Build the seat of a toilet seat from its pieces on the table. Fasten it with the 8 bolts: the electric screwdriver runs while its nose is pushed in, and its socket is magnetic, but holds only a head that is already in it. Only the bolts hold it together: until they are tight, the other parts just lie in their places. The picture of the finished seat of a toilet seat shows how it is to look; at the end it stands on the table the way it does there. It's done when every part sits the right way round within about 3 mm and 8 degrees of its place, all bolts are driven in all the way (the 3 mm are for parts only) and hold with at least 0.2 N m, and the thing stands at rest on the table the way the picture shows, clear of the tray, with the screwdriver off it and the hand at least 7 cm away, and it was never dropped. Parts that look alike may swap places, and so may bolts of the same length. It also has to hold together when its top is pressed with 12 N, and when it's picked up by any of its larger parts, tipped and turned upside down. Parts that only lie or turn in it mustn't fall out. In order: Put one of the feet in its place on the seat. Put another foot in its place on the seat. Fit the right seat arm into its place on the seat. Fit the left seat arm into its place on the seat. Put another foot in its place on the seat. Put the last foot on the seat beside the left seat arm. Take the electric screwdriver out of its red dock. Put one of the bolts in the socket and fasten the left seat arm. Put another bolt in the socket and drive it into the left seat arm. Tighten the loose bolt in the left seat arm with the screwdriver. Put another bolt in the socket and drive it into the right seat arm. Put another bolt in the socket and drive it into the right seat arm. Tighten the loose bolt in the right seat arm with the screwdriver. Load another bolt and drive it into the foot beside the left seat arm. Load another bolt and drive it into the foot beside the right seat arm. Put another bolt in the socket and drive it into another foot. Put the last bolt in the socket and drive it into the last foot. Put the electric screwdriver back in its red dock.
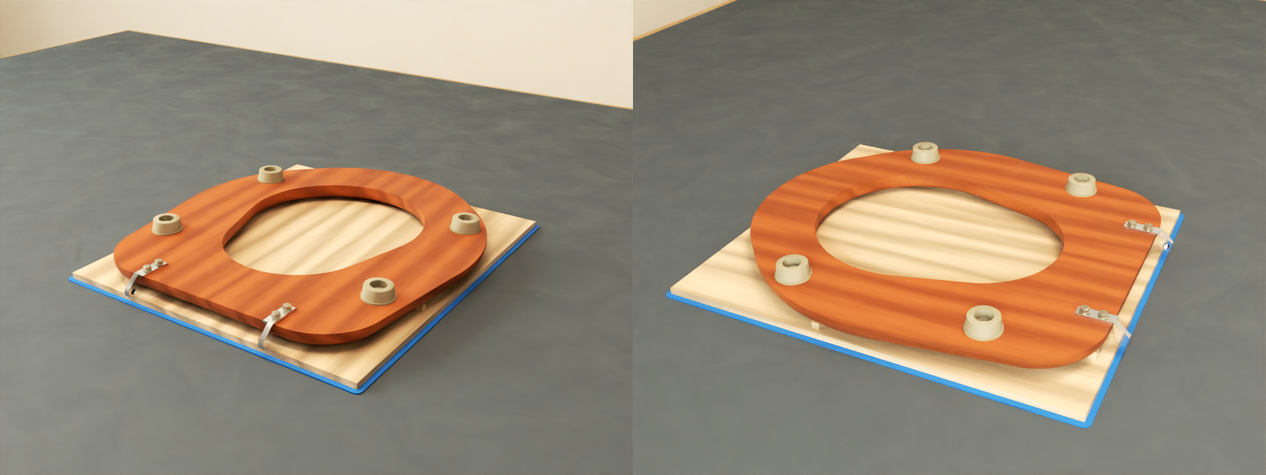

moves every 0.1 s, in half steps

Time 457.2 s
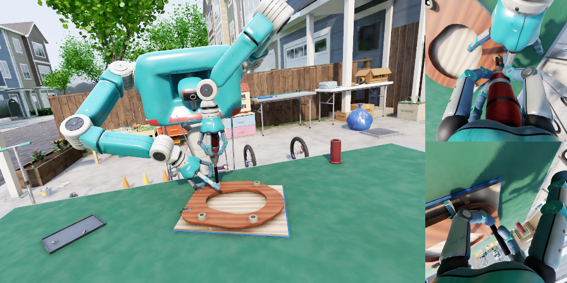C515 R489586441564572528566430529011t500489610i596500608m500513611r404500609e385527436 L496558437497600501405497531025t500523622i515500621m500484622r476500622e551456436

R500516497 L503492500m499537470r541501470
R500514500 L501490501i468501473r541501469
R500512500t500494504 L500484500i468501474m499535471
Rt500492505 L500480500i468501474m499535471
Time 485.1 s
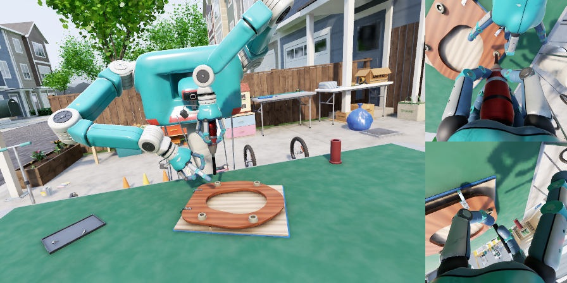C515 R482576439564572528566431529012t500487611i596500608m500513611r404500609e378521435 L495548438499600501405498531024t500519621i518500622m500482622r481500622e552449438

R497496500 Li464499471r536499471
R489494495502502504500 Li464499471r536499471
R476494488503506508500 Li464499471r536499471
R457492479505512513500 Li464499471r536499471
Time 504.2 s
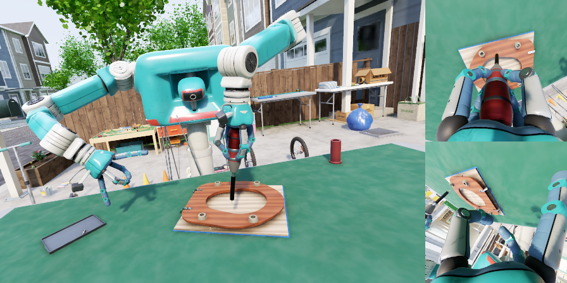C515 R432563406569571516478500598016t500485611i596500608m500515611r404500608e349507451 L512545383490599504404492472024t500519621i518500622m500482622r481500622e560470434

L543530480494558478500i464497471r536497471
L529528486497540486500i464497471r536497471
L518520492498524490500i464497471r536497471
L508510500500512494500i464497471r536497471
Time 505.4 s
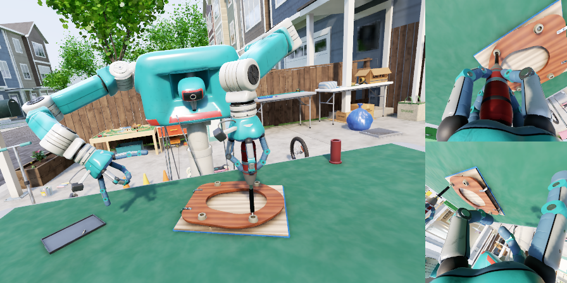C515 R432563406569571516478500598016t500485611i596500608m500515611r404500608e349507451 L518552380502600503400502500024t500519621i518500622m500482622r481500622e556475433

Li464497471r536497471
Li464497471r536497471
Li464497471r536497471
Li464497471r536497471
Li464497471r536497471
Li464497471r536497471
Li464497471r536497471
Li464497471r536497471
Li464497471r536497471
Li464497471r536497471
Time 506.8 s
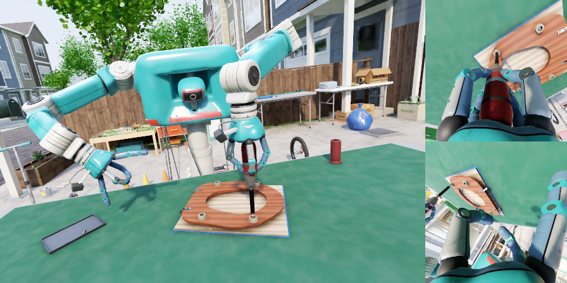C515 R432563406569571516478500598016t500485611i596500608m500515611r404500608e349507451 L518553380502600503400502500024t500519621i518500622m500482622r481500622e556475433

L500502503i464497471r536497470
L502502504i464497471r536497470
L502500504i464497471r536497470
L500500503i464497471r536497470
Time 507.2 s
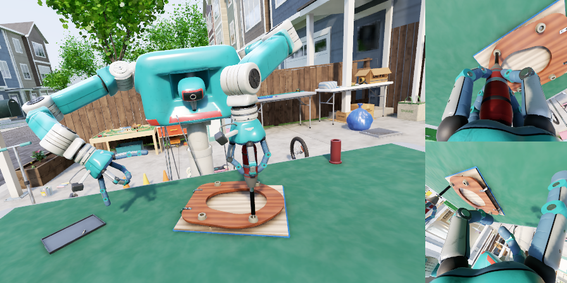C515 R432563406569571516478500598016t500485611i596500608m500515611r404500608e349507451 L518554380502600503400502500024t500519621i518500622m500482622r481500622e556476433

L499500501i464497471r536497470
L497500500i464497471r536497470
L499500501i464497471r536497470
Li464497471r536497470
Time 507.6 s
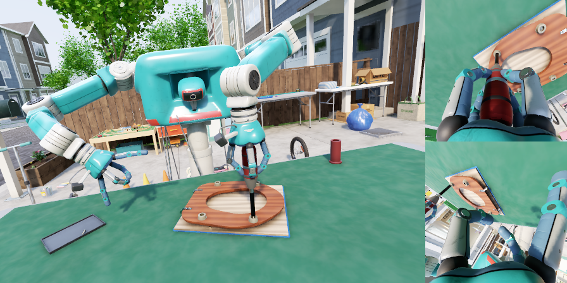C515 R432563406569571516478500598016t500485611i596500608m500515611r404500608e349507451 L518555380502600503400502500024t500519621i518500622m500482622r481500622e556477433

L500500506i464497471r536497470
L500496500i464497471r536497470
Li464497471r536497470
L499496501i464497471r536497470
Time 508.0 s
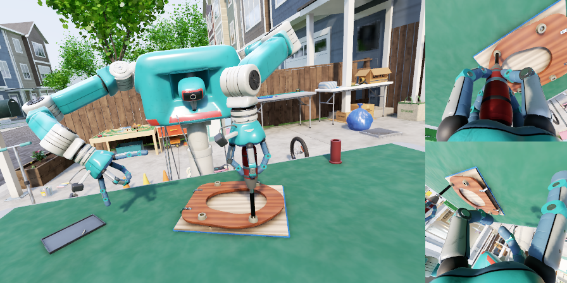C515 R432563406569571516478500598016t500485611i596500608m500515611r404500608e349507451 L518555379502600503400502500024t500519621i518500622m500482622r481500622e555477433

Li464497471r536497470
Li464497471r536497470
Li464497471r536497470
Li464497471r536497470
Li464497471r536497470
Li464497471r536497470
Li464497471r536497470
Li464497471r536497470
Li464497471r536497470
Li464497471r536497470
Li464497471r536497470
L499494501i464497471r536497470
L499492501i464497471r536497470
L500490503i464497471r536497470
Li464497471m499537467r536497470
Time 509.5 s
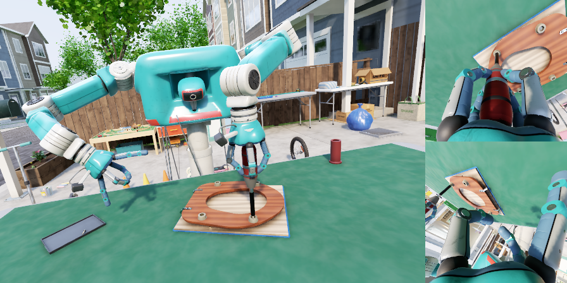C515 R432563406569571516478500598016t500485611i596500608m500515611r404500608e349507451 L518554380502600503400502500024t500519621i518500622m500482622r481500622e556476433

L500490503i464497471r536497470
Li464497471r536497470
Li464497471r536497470
Li464497471r536497470
L499498501i464497471r536497470
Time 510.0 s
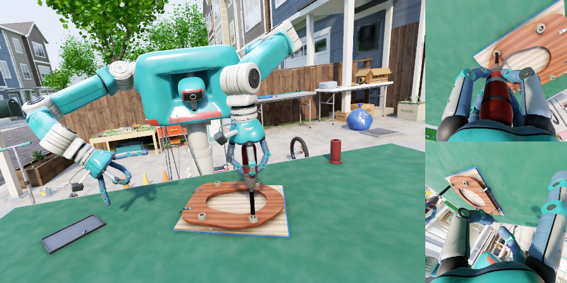C515 R432563406569571516478500598016t500485611i596500608m500515611r404500608e349507451 L518554380502600503400502500024t500519621i518500622m500482622r481500622e556476433

Li464497471r536497470
L500500503i464497471r536497470
L500500503i464497471r536497470
Li464497471r536497470
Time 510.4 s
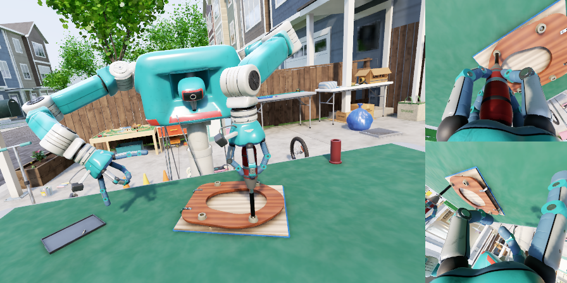C515 R432563406569571516478500598016t500485611i596500608m500515611r404500608e349507451 L518555380502600503400502500024t500519621i518500622m500482622r481500622e556477433

L499496504i464496471r536497470
L502496504i464496471r536497470
L502498504i464496471r536497470
L500500503i464496471r536496470
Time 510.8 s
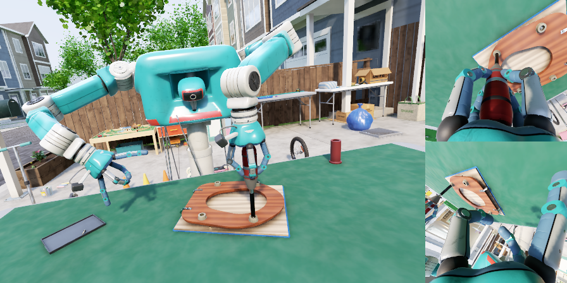C515 R432563406569571516478500598016t500485611i596500608m500515611r404500608e349507451 L518555380502600503400502500024t500519621i518500622m500482622r481500622e556477433

L499500501i464496471r536496470
L499498501i464496471r536496470
Li464496471r536496470
L500496503i464496471r536496470
Li464496471r536496470
Li464496471r536496470
Li464496471r536496470
Li464496471r536496470
Li464496471r536496470
Li464496471r536496470
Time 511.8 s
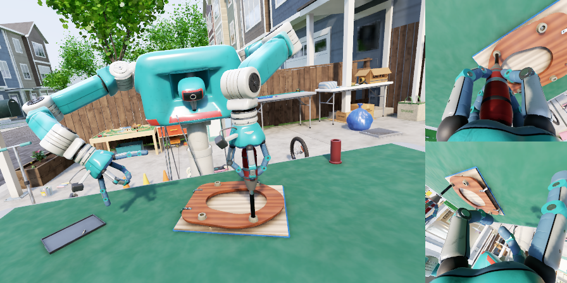C515 R432563406569571516478500598016t500485611i596500608m500515611r404500608e349507451 L518556380502600503400502500024t500519621i518500622m500482622r481500622e556477433

Li464496471r536496470
Li464496471r536496470
L499494501i464496471r536496470
Li464496471r536496470
Li464496471r536496470
Li464496471r536496470
Li464496471r536496470
L500496503i464496471r536496470
L500498503i464496471r536496470
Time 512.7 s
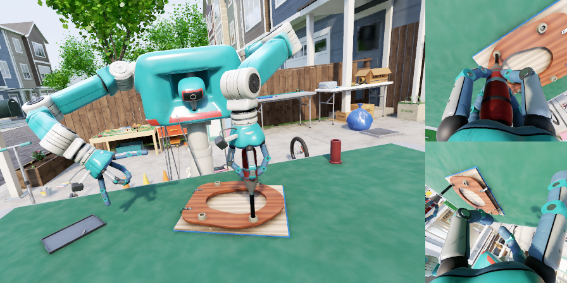C515 R432563406569571516478500598016t500485611i596500608m500515611r404500608e349507451 L518556380502600503400502500024t500519621i518500622m500482622r481500622e556477433

L499502501i464496471r536496470
L499506501i464496471r536496470
L500508503i464496471r536496470
L500508503i464496471r536496470
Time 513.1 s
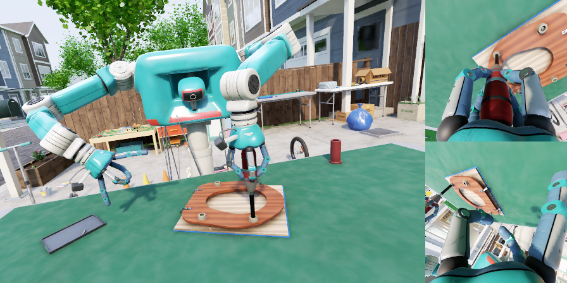C515 R432563406569571516478500598016t500485611i596500608m500515611r404500608e349507451 L518557380502600503400502500024t500519621i518500622m500482622r481500622e555478433

L500510503i464496471r536496470
L501510501i464496471r536496470
L503510503i464496472r536496471
L502510504i464496471r536496471
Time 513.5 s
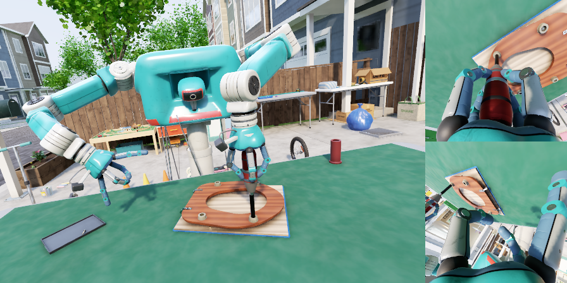C515 R432563406569571516478500598016t500485611i596500608m500515611r404500608e349507451 L518557380502600503400502500024t500519621i518500622m500482622r481500622e555478433

Li464496471r536496471
Li464496471r536496471
Li464496471r536496471
Li464496471r536496471
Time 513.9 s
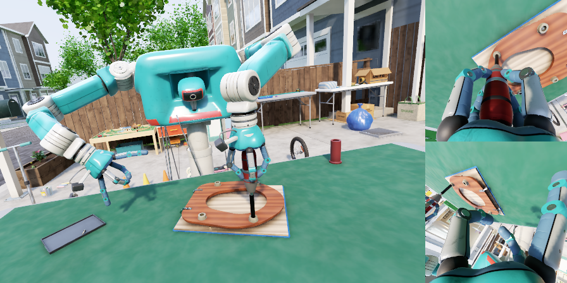C515 R432563406569571516478500598016t500485611i596500608m500515611r404500608e349507451 L518558380502600503400502500024t500519621i518500622m500482622r481500622e555478433

Li464496471r536496471
Li464496471r536496471
Li464496471r536496471
Li464496471r536496471
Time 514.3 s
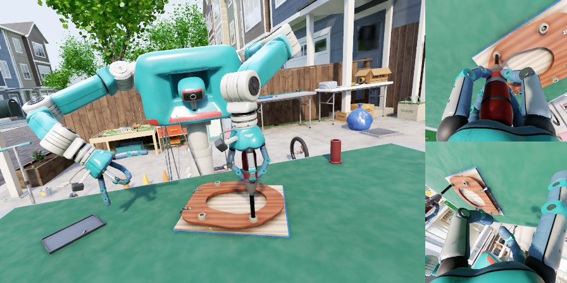C515 R432563406569571516478500598016t500485611i596500608m500515611r404500608e349507451 L518558380502600503400502500024t500519621i518500622m500482622r481500622e555478433

Li464496471r536496471
Li464496471r536496471
Li464496471r536496471
L500510503i464496471r536496471
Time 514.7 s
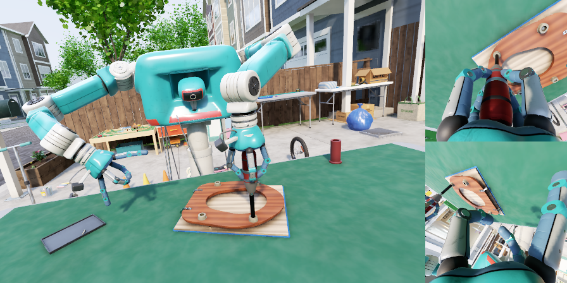C515 R432563406569571516478500598016t500485611i596500608m500515611r404500608e349507451 L518558380502600503400502500024t500519621i518500622m500482622r481500622e555478433

Li464496471r536496471
L500510503i464496471r536496471
L503510503i464496471r536496471
Li464496471r536496471
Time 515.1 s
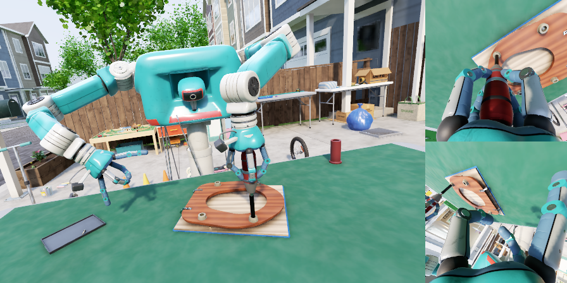C515 R432563406569571516478500598016t500485611i596500608m500515611r404500608e349507451 L518558380502600503400502500024t500519621i518500622m500482622r481500622e555479433

L502510504i464496471r536496471
R503498500 Li464496471r536496471
R508498497497498500500 Li464496471r536496471
R531500491487496499500 Li464496471r536496471
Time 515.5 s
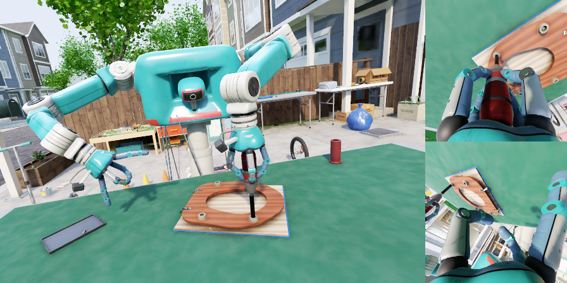C515 R432563406569571515478500598016t500485611i596500608m500515611r404500608e349507450 L518558380502600503400502500024t500519621i518500622m500482622r481500622e555479433

R560504483475494501500 L501510501i464496471r536496471
R583510476466492501500t500501500m500499500 Li464496471r536496471
R594512470463490501500 L503510503i464496471r536496471
R598512469462490503500 Li464496471r536496471
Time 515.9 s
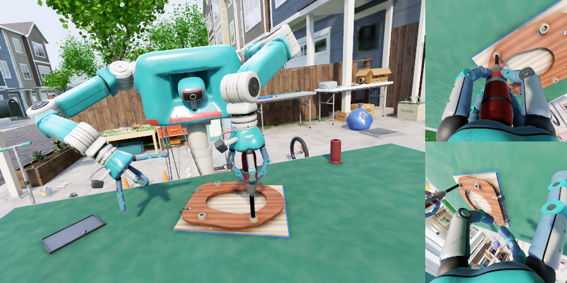C515 R446566401568573505473519594015t500486611i596500608m500515611r404500608e358511443 L518558380502600503400502500024t500519621i518500622m500482622r481500622e555479433

R597512467461490504500 Li464496471r536496471
R597512470459488506500 L500510503i464496471r536496471
R594510470461488507500 Li464496471r536496471
R594512470462490508500 Li464496471r536496471
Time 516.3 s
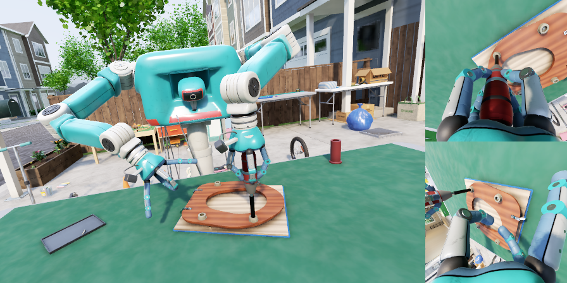C515 R470569393565575487462547579014t500486611i596500608m500514611r404500608e373516435 L518558380502600503400502500024t500519621i518500622m500482622r481500622e555479433

R595516472464490510500 L503510503i464496471r536496471
R595520472464490512500t500501500m500499500 Li464496471r536496471
R594522470462490514500 Li464496471r536496471
R588526470464490512500 Li464496471r536496471
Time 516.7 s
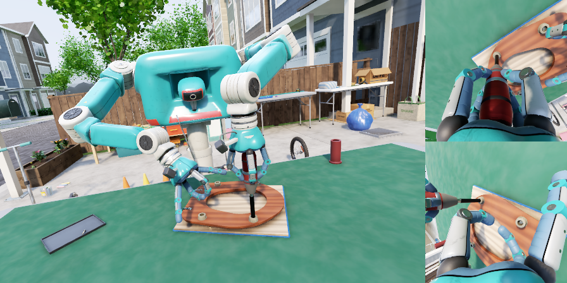C515 R491574385560574471451563560013t500487611i596500608m500513611r404500608e394520429 L518559380502600503400502499024t500519621i518500622m500482622r481500622e555479433

R581528475466492512500 Li464496471r536496471
R570528478473494511500 Li464496471r536496471
R556530484483494509500 Li464496471r536496471
R536524490490498505500 Li464496471r536496471
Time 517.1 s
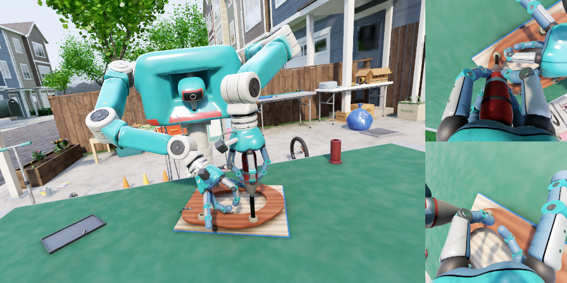C515 R506580380557572460443569545012t500487611i596500608m500513611r404500608e413523430 L518559380502600503400502500024t500519621i518500622m500482622r481500622e555479433

R520512494496500502500 Li464496471r536496471
R508506497 Li464496471r536496471
Li464496471r536496471
Li464496471r536496471
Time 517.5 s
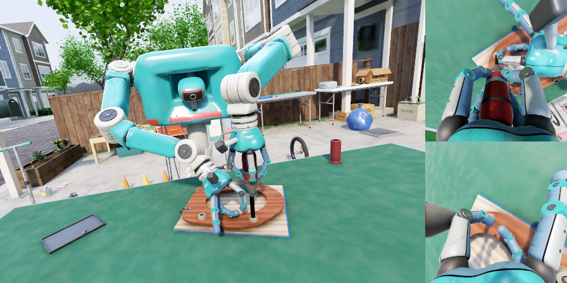C515 R510584379556572459442569543012t500487611i596500608m500513611r404500608e417524431 L518559380502600503400502500024t500519621i518500622m500482622r481500622e555479433

Li464496471r536496471
Li464496471r536496471
Li464496471r536496471
R500498500 L500506503i464496471r536496471
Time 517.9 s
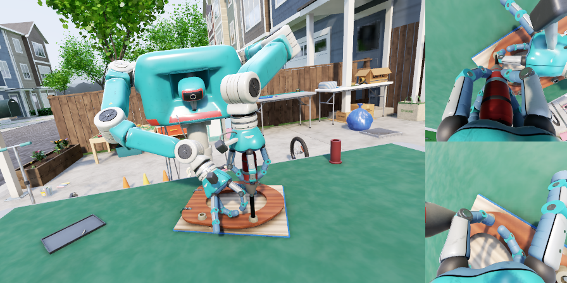C515 R510584379556572459442569543012t500487611i596500608m500513611r404500608e417524431 L518559380502600503400502500024t500519621i518500622m500482622r481500622e555479433

R501500499 L500502503i464496471r536496471
R501506499 L503496503i464496471r536496471
R501512501 L503492503i464496471r536496471
R501518501 L500494503i464496471r536496471
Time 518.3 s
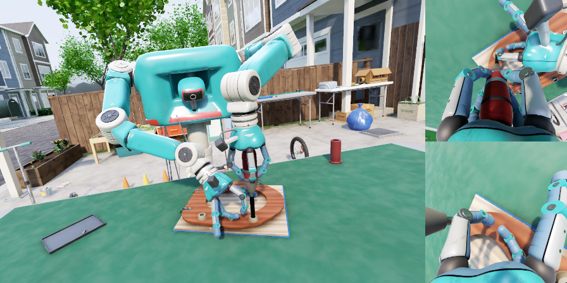C515 R510586379556572459442569543011t500487611i596500608m500512610r404500608e418524432 L518557380502600503400502500024t500519621i518500622m500482622r481500622e556478433

R501518501 L500494503i464496471r536496471
R499518501 L500490503i464496471r536496471
R499516501m500506504 L500486503i464496471r536496471
Rm500508505 L500482503i464496471r536496471
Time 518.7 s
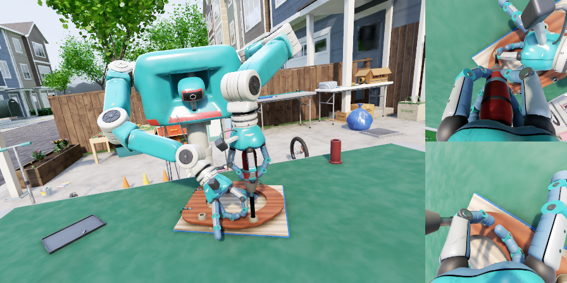C515 R510587379556573459442569543006t500487611i596500608m500506607r404500608e419524432 L518557380502600503400502500024t500519621i518500622m500482622r481500622e556478433

Rm500510506 L500478503i464496471r536496471
Rm500512507 L500476503i464496471r536496471
Rm500513508 L500474503t500474483m500536470
Rm500514508
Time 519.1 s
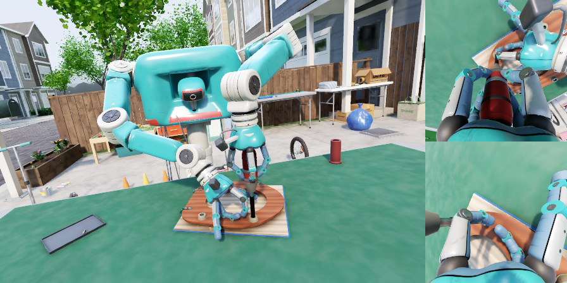C515 R510587379555573460441568543006t500487611i596500608m500507607r404500608e419524432 L518557380502600503400502500024t500519621i518500622m500482622r481500622e556478433

Rm500515509
Rm500517509
Rm500518509
Rm500519509
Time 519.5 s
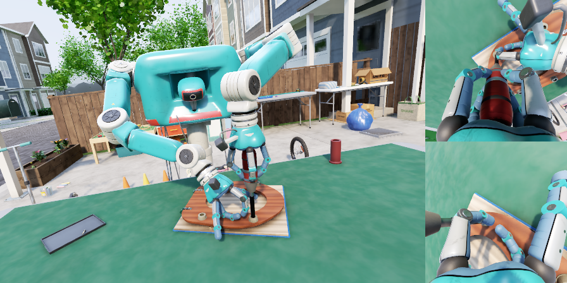C515 R510587379555573460441568543007t500487611i596500608m500508608r404500608e419524432 L518557380502600503400502500024t500519621i518500622m500482622r481500622e556478433

R499514501m500519509
Rm500520509
Rm500521509 L501496499500500500500
Rm500522509
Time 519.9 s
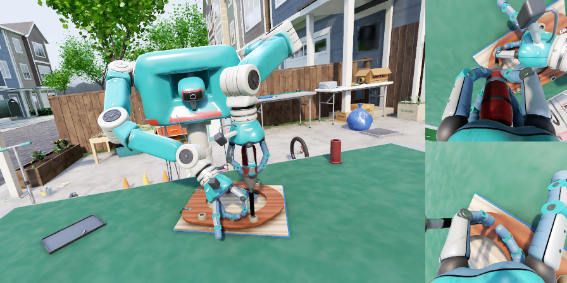C515 R510587379556572459441569543008t500487611i596500608m500509609r404500608e420524432 L518555380502600503400502500024t500519621i518500622m500482622r481500622e556476433

L500496497
Rm500523509
L499496499
Rm500524510
hold
